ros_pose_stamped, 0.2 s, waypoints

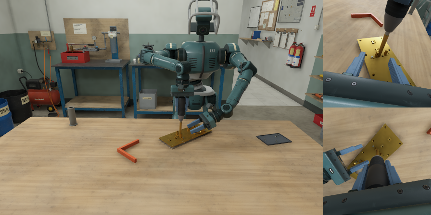R 569 -176 942, 1 0 -100, 5 -100 0, 37. L 572 -120 830, 12 -89 -44, -99 -13 0, 56. Base. Camera 1585 -283 1347, -93 1 -37, 0 100 0
right_pose: {position: {x: 0.5695, y: -0.1758, z: 0.9417}, orientation: {x: 1.000, y: 0.027, z: 0.006, w: 0.002}}
right_gripper: {position: 0.0370}
left_pose: {position: {x: 0.5717, y: -0.1204, z: 0.8302}, orientation: {x: 0.637, y: -0.559, z: 0.400, w: 0.349}}
left_gripper: {position: 0.0559}
base: {forward: 0.0000, left: 0.0000, turn_left: 0.000}

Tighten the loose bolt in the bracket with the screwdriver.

right_pose: {position: {x: 0.5695, y: -0.1758, z: 0.9427}, orientation: {x: 1.000, y: 0.026, z: 0.000, w: -0.002}}
right_gripper: {position: 0.0272}
left_pose: {position: {x: 0.5720, y: -0.1205, z: 0.8299}, orientation: {x: 0.637, y: -0.559, z: 0.400, w: 0.349}}
base: {forward: 0.0000, left: 0.0003, turn_left: 0.000}
